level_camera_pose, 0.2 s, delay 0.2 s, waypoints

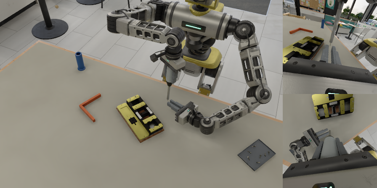R 128 772 812, 0 100 0, -55 0 83, 38. L 143 932 797, -68 12 72, 72 0 69, 10. Base. Camera 1799, 0 74 68, 100 0 0
R532693453500600500445500583038 L536733449432512572572500569010 B500500500

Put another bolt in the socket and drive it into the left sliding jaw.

R529691454500600500445500583028 L541733445432512572573500569010
